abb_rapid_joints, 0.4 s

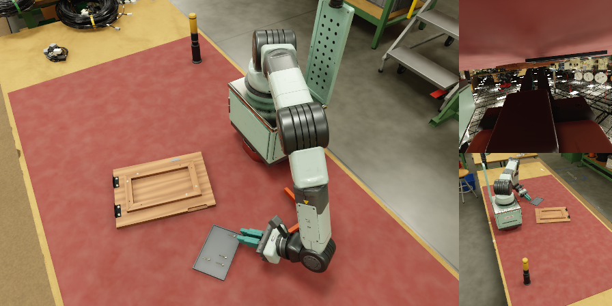R joints -62 78 10 82 -55 84 -17, 290 280 798, 46 -77 -44, 83 55 -7, 13. Camera 552 655 1690, -33 -57 -76, -86 51 -1
MoveAbsJ [-61.9,77.8,10.2,81.8,-55.3,84.0,-17.0], vmax, fine, tool0;
g_MoveTo 12.8;

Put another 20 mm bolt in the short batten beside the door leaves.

MoveAbsJ [-59.8,78.6,9.2,83.5,-56.5,82.5,-19.4], vmax, fine, tool0;
